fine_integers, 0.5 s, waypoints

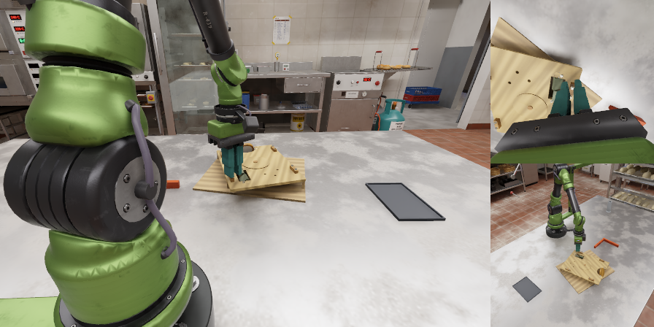R 312 -106 69, 0 0 -100, -60 80 0, 12. Camera -174 -122 314, 90 -2 -43, -3 -100 -1
31231,-10567,6900,9900,-29803,-45,1203

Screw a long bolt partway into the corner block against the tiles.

31824,-10787,6900,20236,-24001,-59,1203
